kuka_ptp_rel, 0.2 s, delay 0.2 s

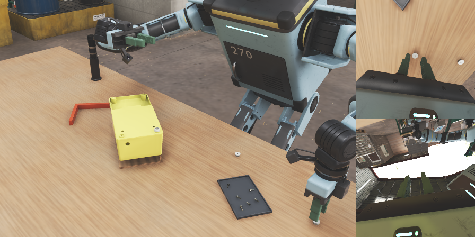R joints 89 44 -45 98 -34 51 -64, 535 -94 338, 0 100 8, -100 0 0, 28. L joints 131 71 -117 94 -88 73 -67, 489 472 37, -1 0 -100, -100 0 1, 28. Torso joints 356. Base. Camera 1160 668 656, -61 -61 -51, -71 70 0

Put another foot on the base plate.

L: PTP_REL {A1 -0.65, A2 -0.21, A3 -0.10, A4 -0.41, A5 -0.08, A6 -0.70, A7 -0.16}
